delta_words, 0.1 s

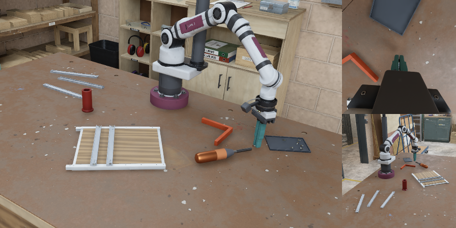R 340 651 1077, -1 100 0, 37 0 -93, 2. Camera 690, 3 46 89, 100 -6 0

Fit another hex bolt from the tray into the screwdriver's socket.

R left 1 down 7 near 1 tipaway 0 close 2
